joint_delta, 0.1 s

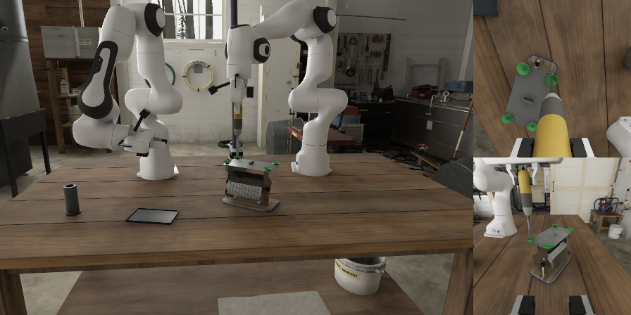R joints -20 1 -2 154 67 91 23, 395 -286 227, 0 99 -14, 100 0 0, 30. L joints 17 -18 36 135 13 59 -57, 323 -22 330, 0 -1 -100, -98 21 0, 32. Camera 1491 -138 473, -96 9 -27, 9 100 1

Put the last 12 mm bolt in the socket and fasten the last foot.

L499503503497494507505469
